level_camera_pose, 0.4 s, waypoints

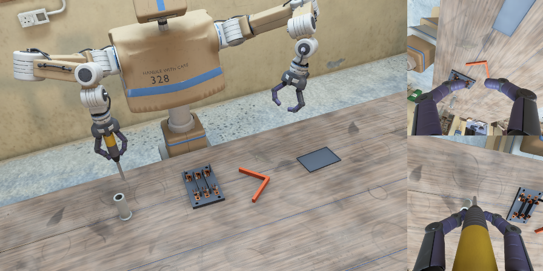R -407 780 955, 1 100 -2, 91 0 42, 26, tips 0 -22 146, 0 20 146. L 205 757 1101, -33 94 -10, 70 17 -69, 31, tips 0 24 130, 0 -24 131. Base. Camera 1025, -7 61 79, 99 12 0
R398695489501600498591500542026t500500500i500500500 L551689525467594490570517431031t500500500i500500500 B500500500

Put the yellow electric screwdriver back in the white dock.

R396689474501600497595500531012t500522491i500468484 L551689525467594490570517431032
